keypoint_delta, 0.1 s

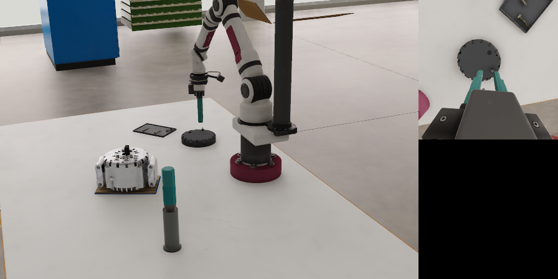R -50 717 2071, 1 100 -1, 2 1 100, 26. Camera 1561, -1 36 93, 100 2 0

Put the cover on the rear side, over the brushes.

R505502503498500502499500502
